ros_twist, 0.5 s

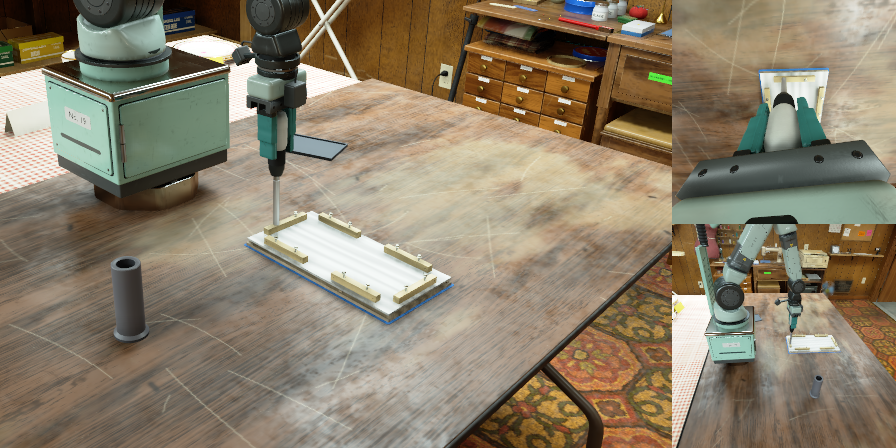R 306 37 168, 0 0 -100, -12 99 0, 35. Camera 1155 -823 655, -57 68 -46, 75 66 5

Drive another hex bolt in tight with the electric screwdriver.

twist: {linear: {x: 0.000, y: 0.000, z: 0.000}, angular: {x: 0.00, y: 0.00, z: 0.00}}
gripper: {position: 0.025}
